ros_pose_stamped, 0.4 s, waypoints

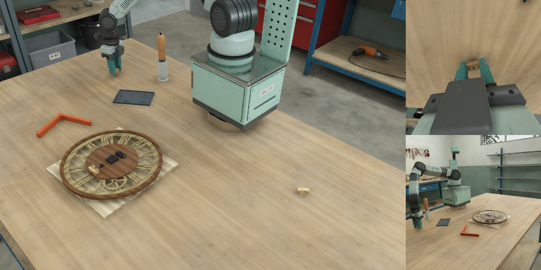R 126 -569 29, 0 0 -100, 95 32 0, 31. Camera 889 697 791, -57 -54 -62, -70 71 2
pose: {position: {x: 0.1258, y: -0.5690, z: 0.0291}, orientation: {x: 0.583, y: 0.812, z: -0.002, w: 0.001}}
gripper: {position: 0.0305}

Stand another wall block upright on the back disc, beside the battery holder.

pose: {position: {x: 0.2076, y: -0.4346, z: 0.0680}, orientation: {x: 0.556, y: 0.831, z: 0.001, w: 0.001}}
gripper: {position: 0.0004}
